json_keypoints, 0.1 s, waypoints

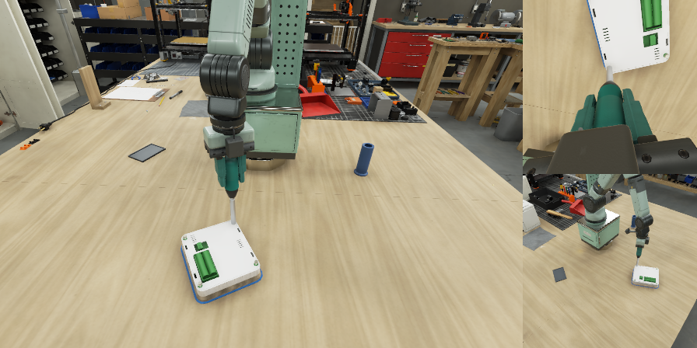R 391 -55 180, 0 0 -100, 43 -90 0, 34. Camera 887 24 534, -82 -2 -57, -4 100 2
{"arm": {"points": [391.1, -55.1, 300.1, 379.5, -30.6, 180.1, 402.4, -79.1, 180.0]}}

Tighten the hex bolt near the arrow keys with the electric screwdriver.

{"arm": {"points": [390.6, -56.3, 295.1, 386.1, -46.4, 175.2, 394.5, -64.6, 175.0]}}
